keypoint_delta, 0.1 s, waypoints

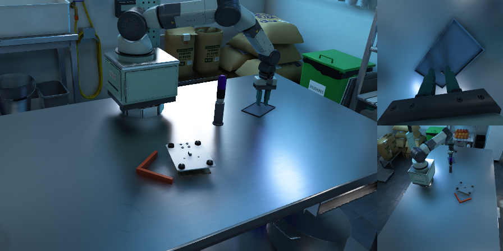R 382 723 1655, 0 100 0, -98 0 -18, 26. Camera 749, 3 46 89, 100 -6 0

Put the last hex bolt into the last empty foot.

R500500501497499509503499489
